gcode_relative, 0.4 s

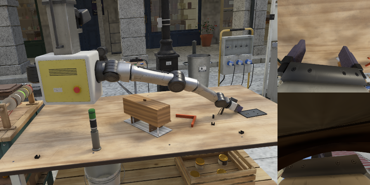R 266 -1002 25, 32 -81 -48, 93 37 0, 3. L 443 -63 244, 0 0 -100, 0 -100 0, 94. Base. Camera -1218 -575 629, 94 15 -30, 14 -99 -6

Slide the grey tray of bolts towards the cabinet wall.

T1 G91 G1 X0.0 Y0.4 Z7.0 A0.0 B0.0 C0.0 S0.0
